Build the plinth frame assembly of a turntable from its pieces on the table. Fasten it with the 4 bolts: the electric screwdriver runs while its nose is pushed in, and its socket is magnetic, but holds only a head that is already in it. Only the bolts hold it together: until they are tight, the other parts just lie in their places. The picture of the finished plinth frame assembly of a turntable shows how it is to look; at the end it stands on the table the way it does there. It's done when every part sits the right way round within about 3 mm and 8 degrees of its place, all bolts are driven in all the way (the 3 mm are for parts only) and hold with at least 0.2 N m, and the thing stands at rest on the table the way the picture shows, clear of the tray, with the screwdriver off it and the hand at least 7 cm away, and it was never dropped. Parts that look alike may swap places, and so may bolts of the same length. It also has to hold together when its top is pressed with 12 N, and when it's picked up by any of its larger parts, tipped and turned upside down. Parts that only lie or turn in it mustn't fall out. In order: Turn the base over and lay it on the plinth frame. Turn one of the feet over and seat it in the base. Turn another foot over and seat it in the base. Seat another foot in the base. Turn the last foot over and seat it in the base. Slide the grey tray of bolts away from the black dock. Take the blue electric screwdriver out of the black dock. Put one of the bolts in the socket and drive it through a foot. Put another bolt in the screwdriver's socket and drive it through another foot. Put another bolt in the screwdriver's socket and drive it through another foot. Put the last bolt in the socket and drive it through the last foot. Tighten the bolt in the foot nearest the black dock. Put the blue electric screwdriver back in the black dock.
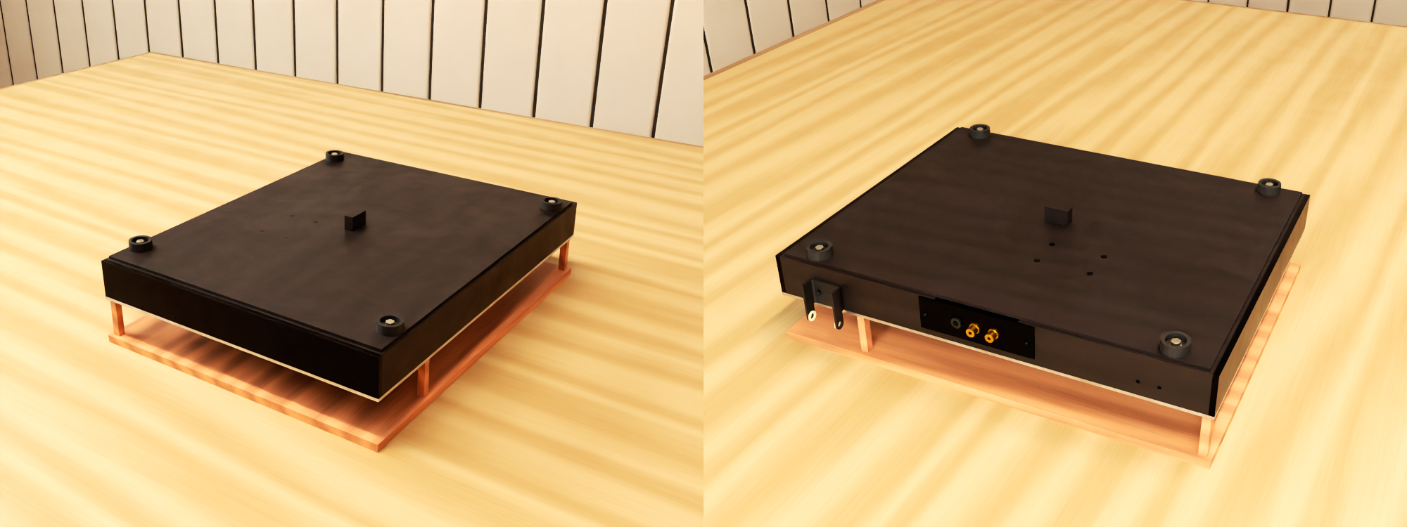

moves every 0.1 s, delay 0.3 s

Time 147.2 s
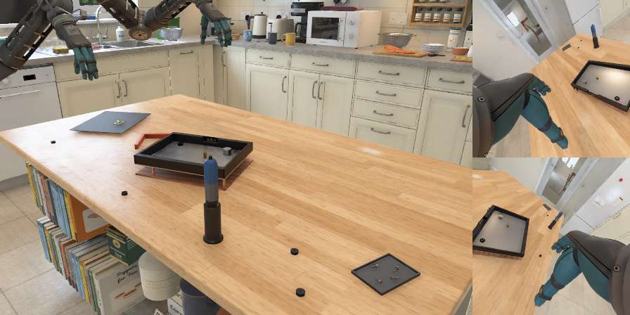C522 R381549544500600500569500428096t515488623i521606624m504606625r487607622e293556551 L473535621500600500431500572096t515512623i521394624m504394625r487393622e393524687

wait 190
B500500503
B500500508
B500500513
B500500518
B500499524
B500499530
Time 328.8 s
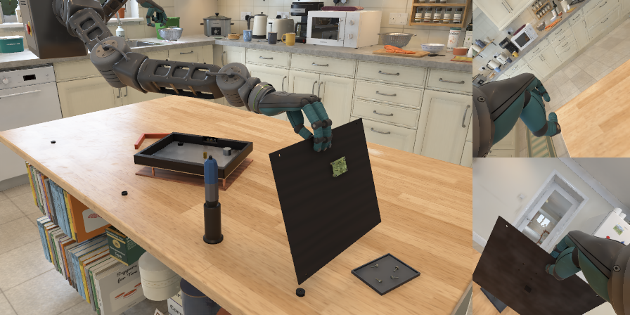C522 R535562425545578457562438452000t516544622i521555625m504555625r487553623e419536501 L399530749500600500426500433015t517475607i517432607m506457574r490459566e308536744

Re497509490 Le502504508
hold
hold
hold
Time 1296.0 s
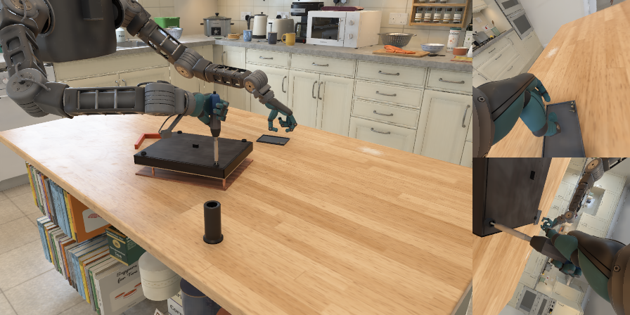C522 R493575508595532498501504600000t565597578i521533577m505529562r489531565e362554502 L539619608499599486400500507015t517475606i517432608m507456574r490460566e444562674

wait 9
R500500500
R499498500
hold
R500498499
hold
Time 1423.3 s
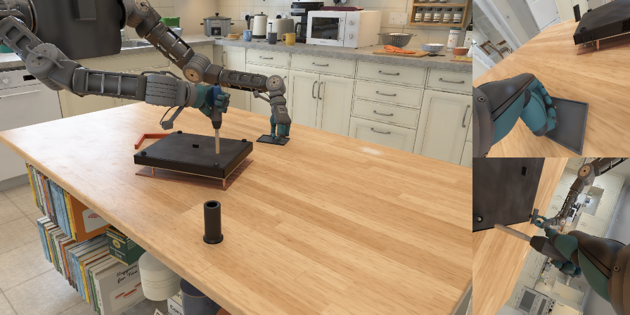C522 R494569509595532498501503600000t565596578i521533576m505529562r489531564e369540519 L533626606487599493470503595002t518466606i518441608m506457574r490460566e453566667

L501503500
L501503499
L500500500
hold
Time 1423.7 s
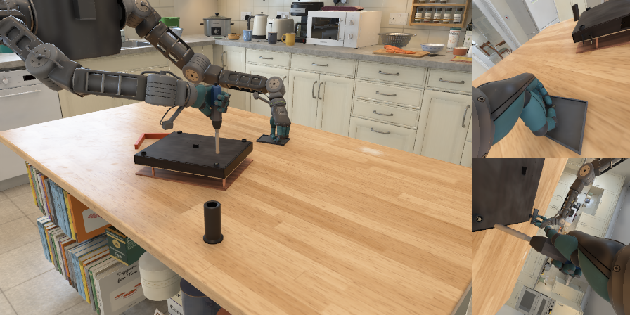C522 R494569509595532498501503600000t565596578i521533576m505529562r489531564e369540519 L533628606488599493470503595002t518466606i518441608m506457574r490460566e453566667

L500500500
hold
hold
hold
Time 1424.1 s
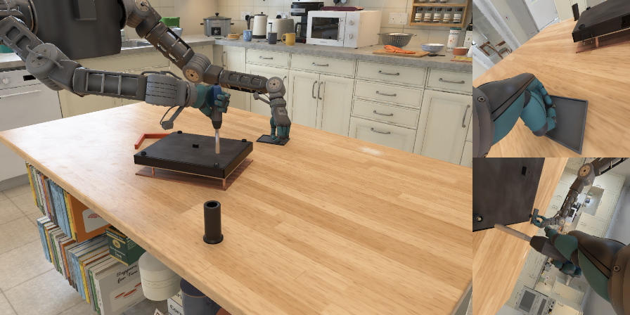C522 R495569509595532498501503600000t565596578i521533576m505529562r489531564e369540519 L533628606488599493470503595002t518466606i518441608m506457574r490460566e453566666

hold
Lt500500501
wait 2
L500501500
L500503500i500501500
L500504500t500499499i500502499
Lt500497498i501504498m500500497r500499498
L499504499t500495498i501505497r500500497
L499504499t500494498i501505497m500500497r500500497
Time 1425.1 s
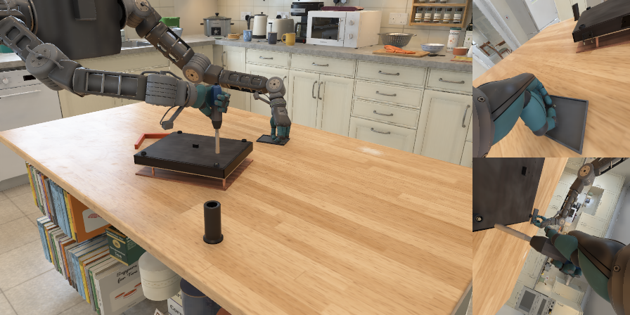C522 R495569509595532498501503600000t565596578i521533576m505529562r489531564e369540519 L533628606488599493470503595001t518465606i518441608m506457574r490460566e453566666

Li500504499m500500497r500500497
L499503499m500500497r500500497
L499504499m500500497r500500497
L499505499t500497500i500503500m500500497r500499497
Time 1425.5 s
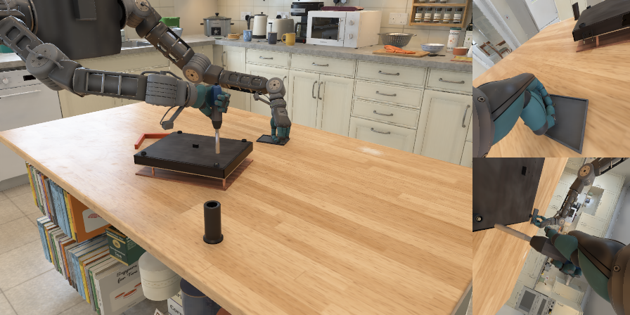C522 R495569509595532498501503600000t565596578i521533576m505529562r489531564e369540519 L533629606488599493470503595000t518460603i519446605m506457571r490460563e453566666

Lt500498501i500502500m500500497r500499497
Lt500499501i500501500m500500497
Lt500497500i500502500r500499498
Lt500499501i500500501m500499499r500499500
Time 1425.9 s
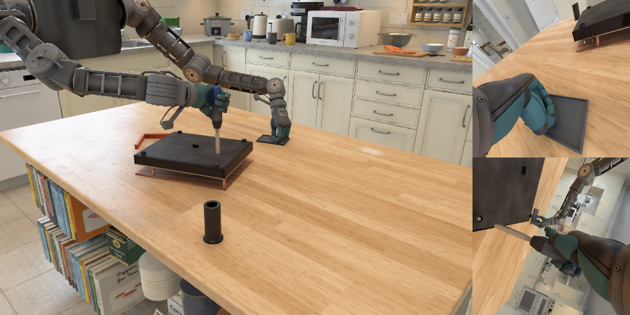C522 R495569509595532498501503600000t565596578i521533576m505529562r489531564e369540519 L533629606488599493470503595000t518460603i519447605m506457568r490460560e453566666

Lm500499501r500499501
Lm500500502r500500502
L498505500500500501500m500500502r500501502
Lm500500502
Lr500500501
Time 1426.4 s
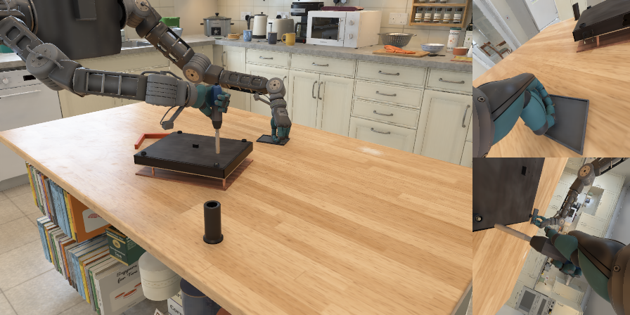C522 R495569509595532498501503600000t565596578i521533576m505529562r489531564e369540519 L533628606488599493470504595000t518460604i519447606m506456564r490458557e453566666

hold
Lr500500501
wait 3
L498504500
L498502500
L498498500i500501500
L498494500t500498500
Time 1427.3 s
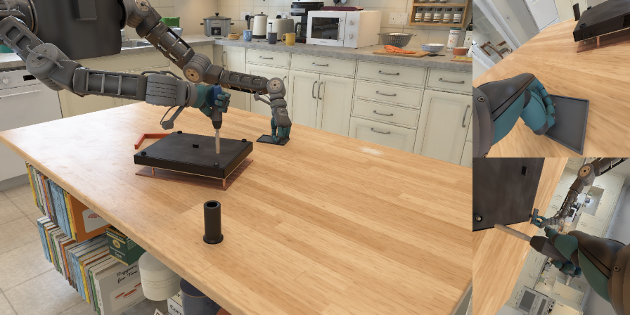C522 R495569509595532498501503600000t565596578i521533576m505529562r489531564e369540519 L533628606488599492470504595000t518460604i519447606m506456567r490459560e454566666

L499490500i500502499
L501487500t500497499i501503499
L501487500t500496498i501504498m500500499r500500499
Lm500500498r500499498
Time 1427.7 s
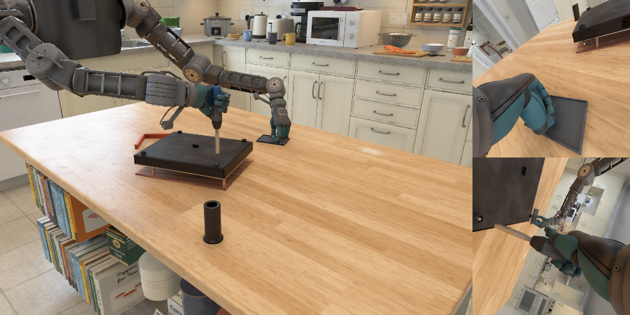C522 R494569509595532498501503600000t565596578i521533576m505529562r489531564e369540519 L533627606487599493470503595000t518460605i519446607m506456567r490459560e453566666

Lt500495497i500505497
Lt500494497m500499498r500499498
L500500499m500499498r500499498
hold
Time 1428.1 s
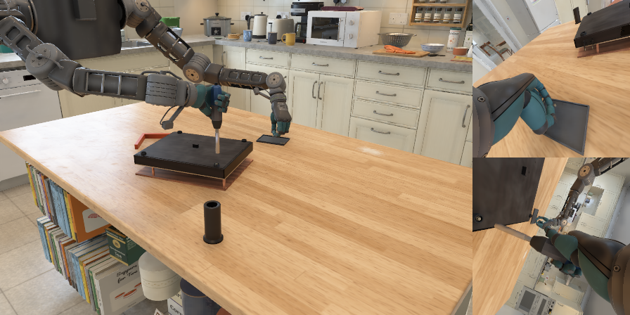C522 R495569509595532498501503600000t565596578i521533576m505529562r489531564e369540519 L533623606488599493470503595000t518460605i520447607m506456566r490458559e453566668

Lm500500499
Lm500500499r500500499
hold
hold
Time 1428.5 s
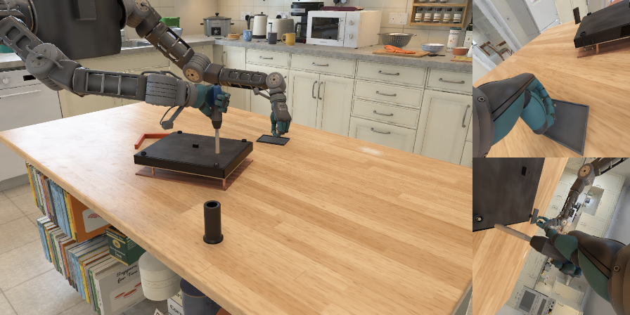C522 R495569509595532498501503600000t565596578i521533576m505529562r489531564e369540519 L533623606487599493470503595000t518459605i519447607m506455564r490457557e453566668

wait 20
R500498503501501501500 L499498499499499500500
R500495509503501501500 L496495499498497502500e494505501
R499493518506502502500 L491492499497494504500
R499490527510504502500 L486489499496492506500
R499489536513505503500 L481488499494490507500
R498489545515506503500 L478487500492487509500
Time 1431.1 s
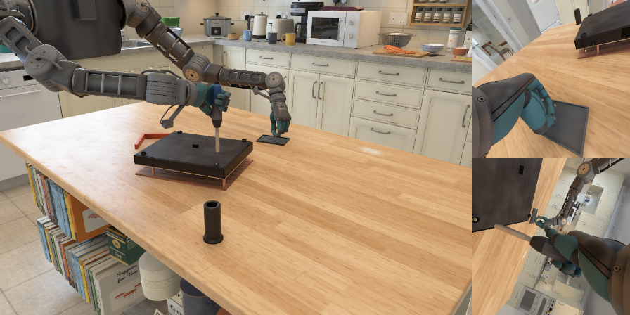C522 R495568510595532498502501600000t565596578i521533576m505529562r489531564e368542518 L532622606487599491469504595000t518459605i519447607m506455563r490457556e452567668

R497491547516506503500 L477488500491486510500
R495495547517506503500 L475489500491486510500
R495496546517506503500 L474491499492486510500t501494497
R494495547517507503500 L474492499492486510500
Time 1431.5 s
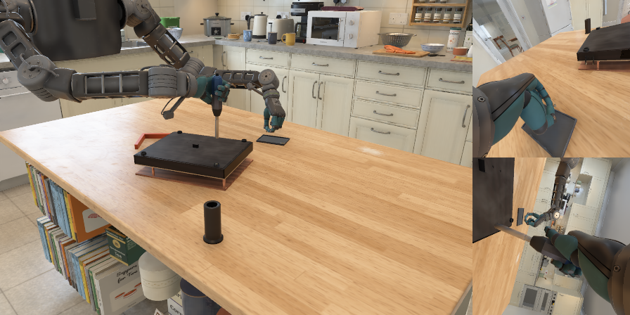C522 R494564524593536497509485599000t565596578i521533576m505529562r489531564e362549517 L525617605479596481455508589000t518459605i519447607m506455563r490457556e445572674

R495495547517507503500 L475493499491486510500
R496496548516506503500 L475493499491487510500
R497500546515505503500 L475493499491487511500
R497505542512504502500 L475493498492486511500
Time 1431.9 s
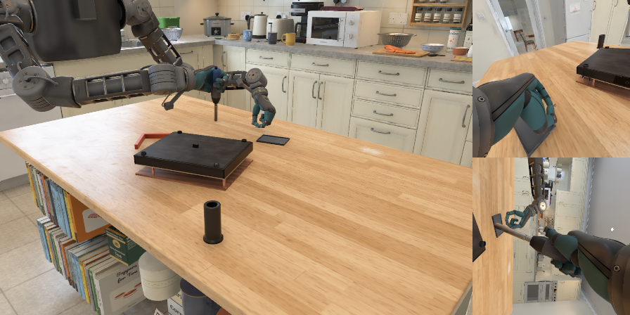C522 R492562543591541498519463591000t565596578i521533576m505529562r489531564e356556518 L514613604472589465437510577000t518459605i519447607m506455563r490457556e434578679

R497510534509503502500 L475494498492486510500
R497512527506502501500 L474493498492486510500
R498510517503501501500 L474493498491486510500
R500509511 L474493498491486510500e463506503
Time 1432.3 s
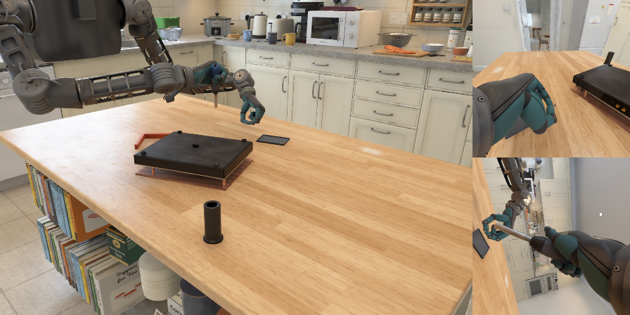C522 R491563562590544499527446580000t565596578i521533576m505529562r489531564e355557519 L504610603468580449422508562000t518459605i519447607m506455563r490457556e421583682

R501504505 L474493498492486510500e465502510
R501502502 L475492499492486510500e468499514
L475491500491487510500e468496514
L474492499491487510500e467495513
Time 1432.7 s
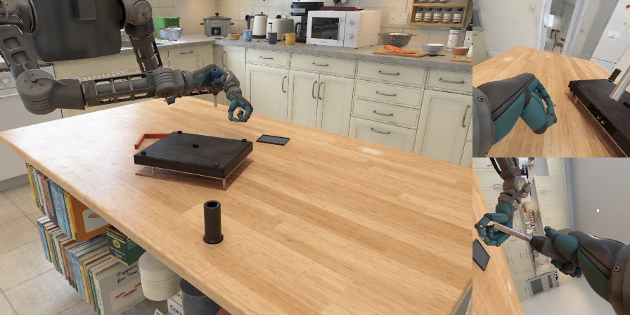C522 R490567570589545500529442576000t565596578i521533576m505529562r489531564e356558520 L493606602470568433410503544000t518459605i519447607m506455563r490457556e405587683

L475490497492487509500e470494511
L478489495493488508500e474495509
L484487493495491506500e484495508
L490487492496494504500e494496508
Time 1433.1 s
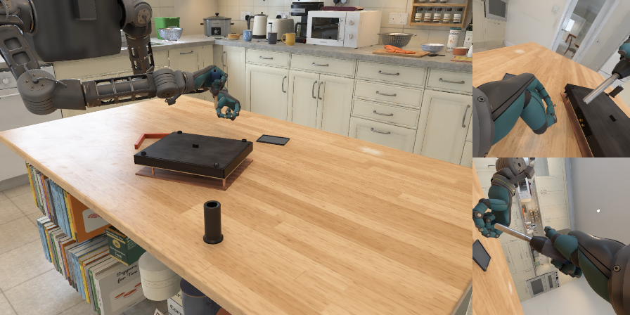C522 R490568571589545500529443576000t565596578i521533576m505529562r489531564e356558520 L483602601475556421404494526000t518459605i519447607m506455563r490457556e392586688

L495488492497497502500e502497507
L498491493e506498506
L500495496
L501498498
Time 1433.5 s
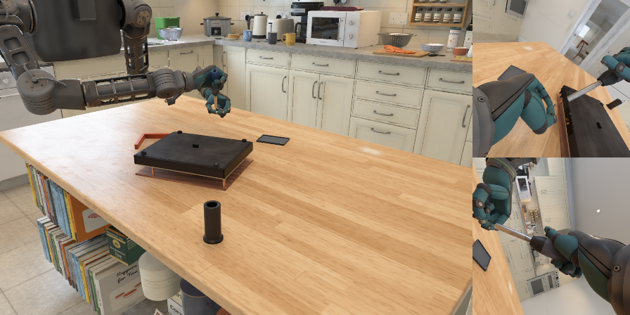C522 R490568571589545500529443576000t565596578i521533576m505529562r489531564e356558520 L476597598482547414402486513000t518459605i519447607m506455563r490457556e384584692

hold
hold
L500500500
hold
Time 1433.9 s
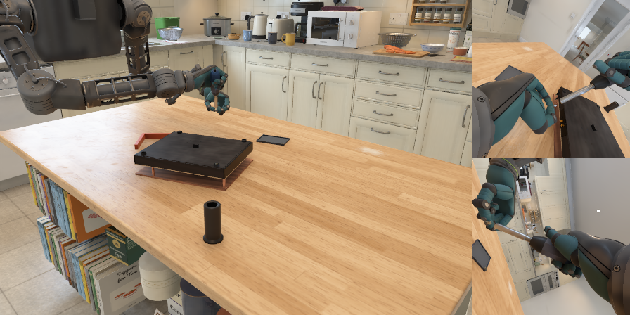C522 R490568571589545500529443576000t565596578i521533576m505529562r489531564e356558520 L475595596482546413402486512000t518459605i519447607m506455563r490457556e386583693

hold
Li501505498
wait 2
Li501505497
Lt501494496
hold
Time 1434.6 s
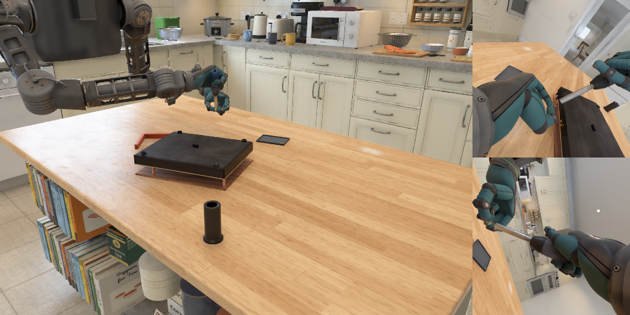C522 R490568571589545500529443576000t565596578i521533576m505529562r489531564e356558520 L475595596482546413402486513000t518459606i519447607m506455563r490457556e386583693

hold
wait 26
Li501505498
L500499499500499501500e502499502
L500498498498498502500e503499504
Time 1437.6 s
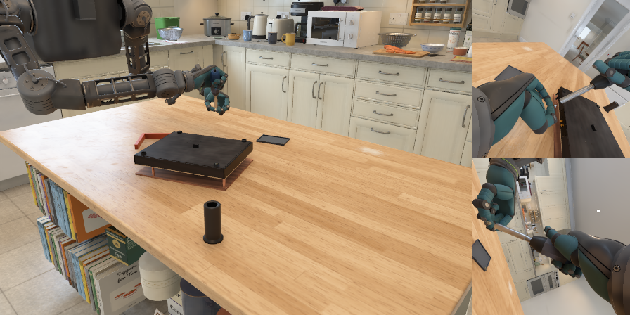C522 R490568571589545500529443576000t565596578i521533576m505529562r489531564e356558520 L475595596482546413402486513000t518459605i519447607m506455563r490457556e386583693

L501496496496497503500e502499504
L501495496495497504500
L501494495495497503500e500500499
L500496496497498502500
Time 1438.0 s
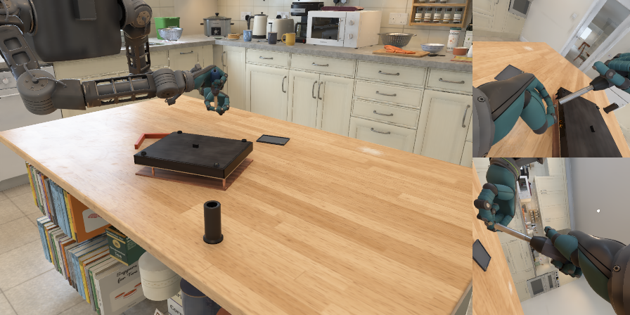C522 R490568571589545500529443576000t565596578i521533576m505529562r489531564e356558520 L475594596483544412402484511000t518460606i519447607m506455563r490457556e386583694

hold
Ri500500495 L500498499
hold
L502499499
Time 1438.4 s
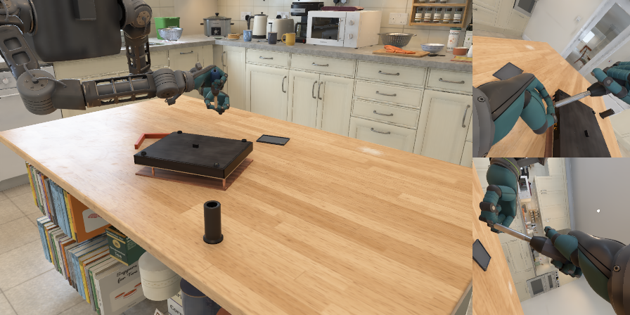C522 R490568571589545500529443576000t565596578i521533576m505529562r489531564e356558520 L476592594484539409402481509000t518460606i519447607m506455563r490457556e387583694

L501499498
Le505499504
L499500499e506497509
Le507496510
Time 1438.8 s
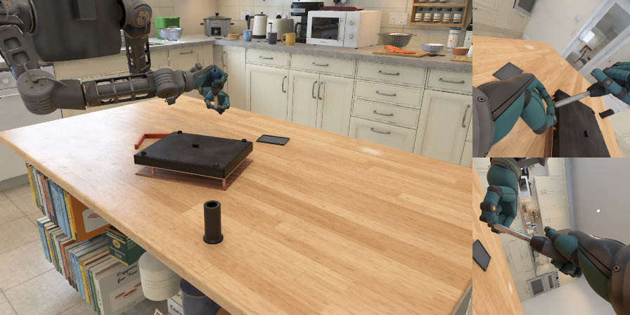C522 R490567571589545500529443576000t565596578i521533576m505529562r489531564e356558520 L476592594484539409402481509000t518460606i519447607m506455563r490457556e387583693

L500499500
L500498501
hold
L501499500
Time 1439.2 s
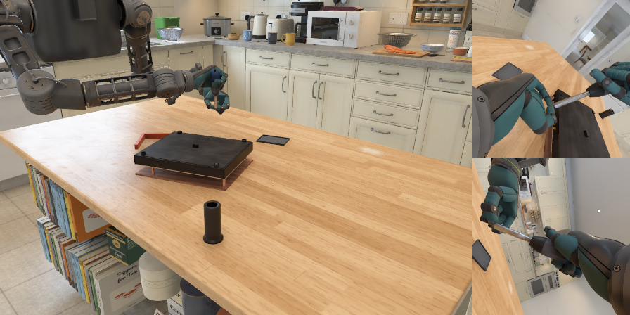C522 R490568571589545500529443577000t565596578i521532576m505529562r489531564e356558520 L476592594484539409402481509000t518460606i519447607m506455563r490457556e389582696

L502500499
L502501499
L501501499
L499501499
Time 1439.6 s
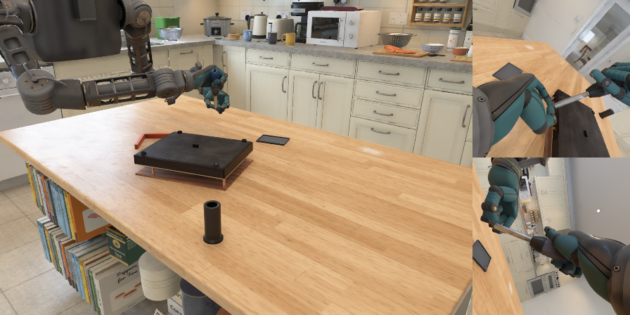C522 R490568571589546500529443576000t565596578i521532576m505529562r489531564e356558520 L476591594484539409402481509000t517460605i519447608m506455563r490457556e389582697

L499500499
L499499499
hold
L500499499
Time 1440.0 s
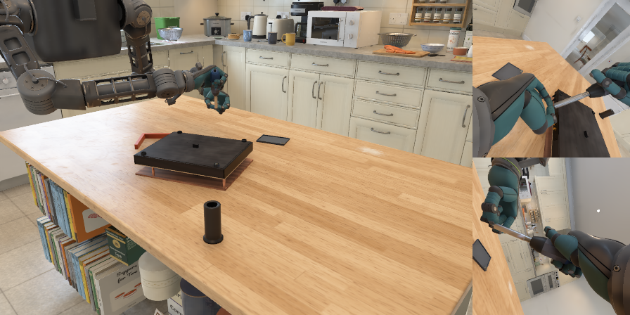C522 R490568571589545500529443577000t565596578i521532576m505529562r489531564e356558520 L476592594484539409402481509000t517460605i519447608m506455563r490457556e389582697

L501499498
L501498498
L501497497
L500497497
L500496497t502493496
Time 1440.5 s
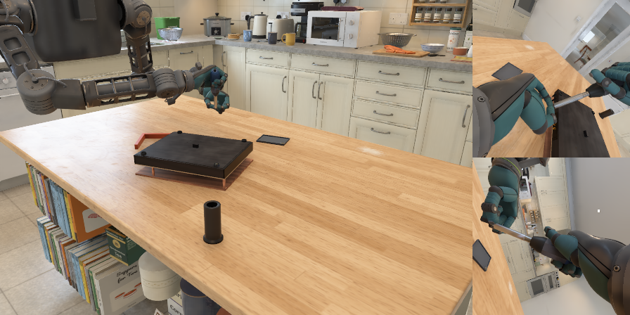C522 R490568571589545500529443577000t565596578i521532576m505529562r489531564e356558520 L476592593484539409402481509000t517460605i519447607m506455563r490457556e389582696

L500496496
L500495496
L500495496
L500495496
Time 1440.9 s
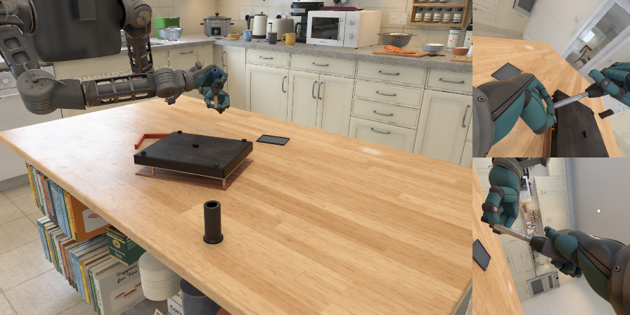C522 R490567570589545500529443577000t565596578i521532576m505529562r489531564e356558520 L476591593484539409402481509000t517459605i519447608m506455563r490457556e389582696

L500496496
hold
hold
hold
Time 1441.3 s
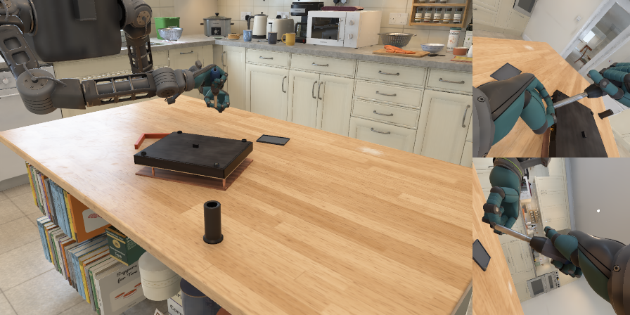C522 R490567570589546500529443577000t565596578i521532576m505529562r489531564e356557520 L476590592484539409402481508000t517459605i519447608m506455563r490457556e390583695

hold
hold
hold
hold
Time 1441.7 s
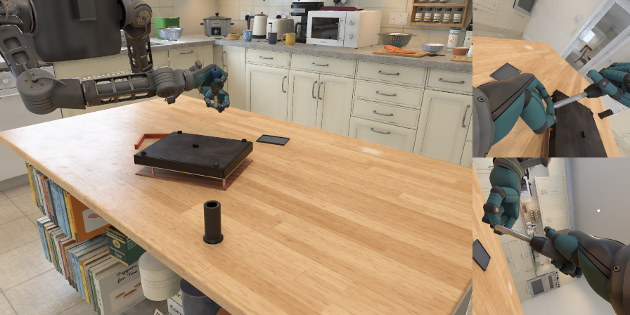C522 R490567570589546500529443577000t565596578i521532576m505529562r489531564e356557520 L476590592484539409402481508000t517459605i519447608m506455563r490457556e390583695

hold
Lt502495497i501504498
L501497499t501496497i500503498
L500498500t501497498i500502499
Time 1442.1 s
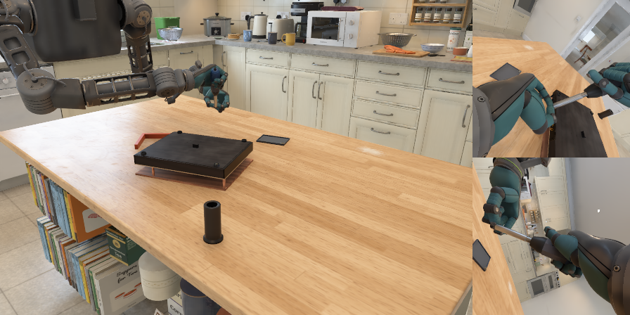C522 R490567570589546500529443577000t565596578i521532576m505529562r489531564e356557520 L476590592484539409402481508000t517459605i519447608m506455563r490457556e390583695

Ri501500494 L500501501r500500501
L499503502t501498499i500502499m500500501
L500504503m500501502r500501502
Rr500502496 L500505504i500501499m500501503
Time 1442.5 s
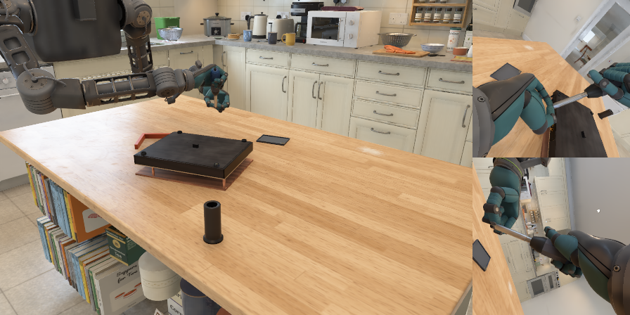C522 R490567570589546500529443576000t565596578i521532576m505529562r489531564e357557520 L476590592484539409402481508000t517459605i519446607m506455563r490457556e389583695

L501506505r500501502
L501507506i500501500m500500502
L501507506
L501507506r500500501
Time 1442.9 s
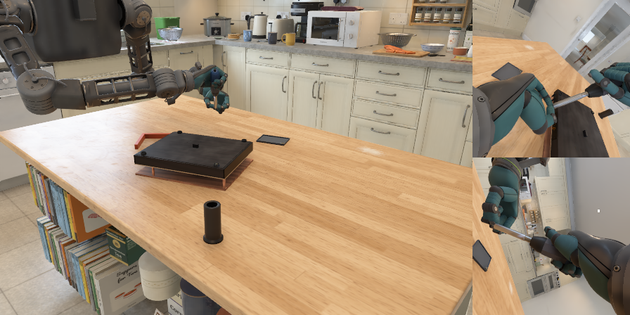C522 R490568571589546500529443577000t565596578i521532575m505529562r489531564e356558520 L475591593484539409402481509000t518459605i519446607m507456565r490458558e389582697

L500506504t500500501i501502499m500500501
L500505503
R500499500 L500499499i500502499m500500501
L501497499t500499500
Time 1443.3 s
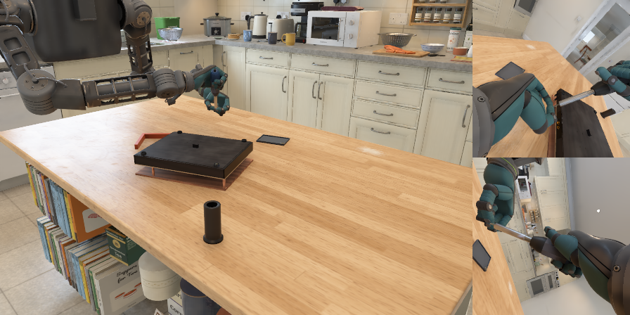C522 R490568571589545500529443576000t565596578i521532575m505529562r489531564e356558520 L476594596484539409402481509000t518458605i519446608m507456566r490458559e389581699

Lr500501501
hold
hold
hold
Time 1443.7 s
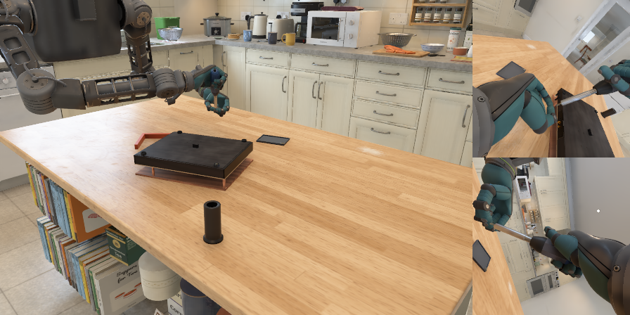C522 R490567571589545500529442576000t565596578i521532575m505529562r489531564e357557520 L476595596484539409402481509000t518459606i519447607m507456567r490458560e389581699

hold
hold
hold
hold
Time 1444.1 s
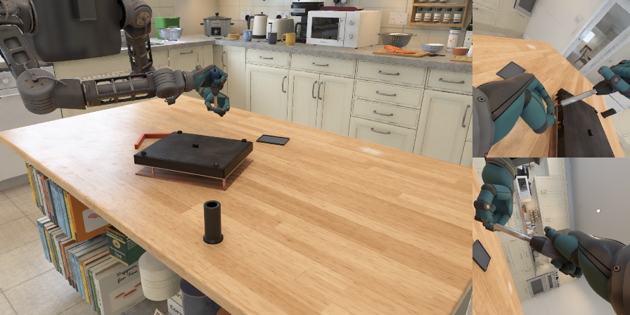C522 R490567571589545500529443576000t565596578i521532575m505529562r489531564e357557520 L476595596484539409402481509000t518459606i519447607m507456567r490459560e389581699

hold
hold
hold
hold
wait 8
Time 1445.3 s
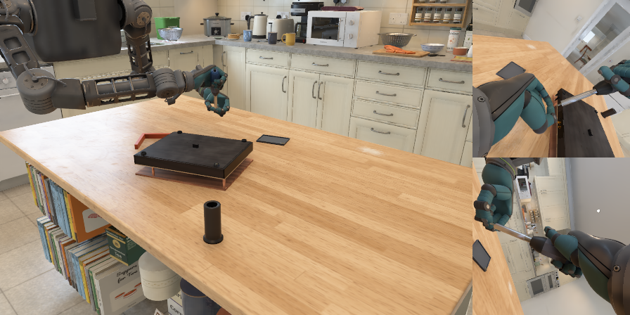C522 R490568571589545500529443576000t565596578i521532575m505529562r489531564e357557520 L476595596484539409402481509000t518459606i519447607m507456567r490459560e389581699

hold
hold
hold
hold
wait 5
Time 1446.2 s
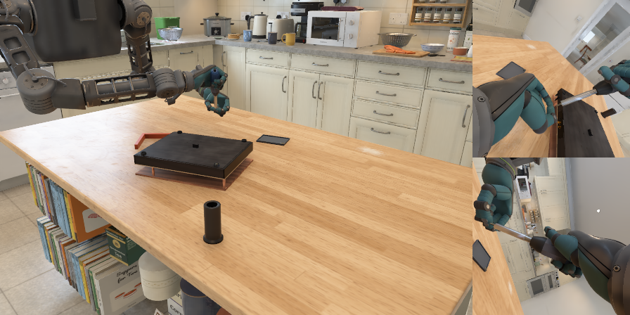C522 R490568571589545500529443576000t565596578i521532575m505529562r489531564e357557520 L476595596484539409402481509000t518459606i519447607m507456567r490459560e389581699

hold
hold
hold
hold
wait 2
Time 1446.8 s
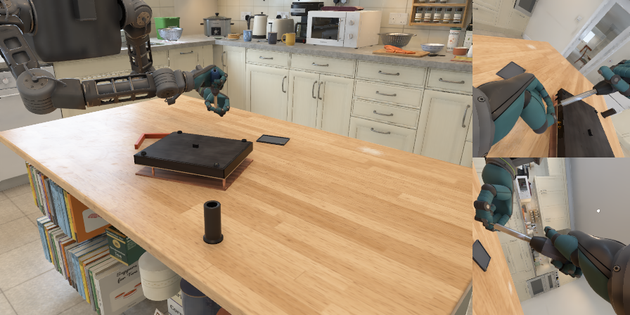C522 R490568571589545500529443576000t565596578i521532575m505529562r489531564e357557520 L476595596484539409402481509000t518459606i519447607m507456567r490459560e389581699

hold
hold
hold
hold
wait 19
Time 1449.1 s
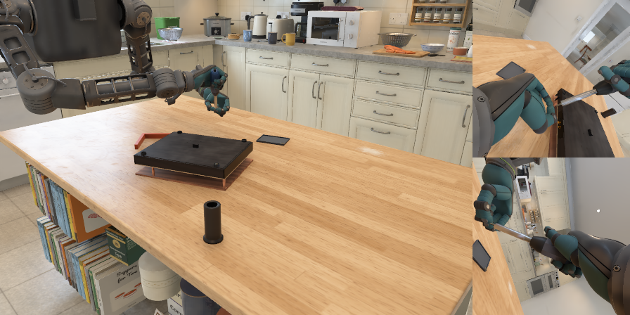C522 R490568571589545500529443576000t565596578i521532575m505529562r489531564e357557520 L476595596484539409402481509000t518459606i519447607m507456567r490459560e389581699

hold
hold
hold
hold
hold
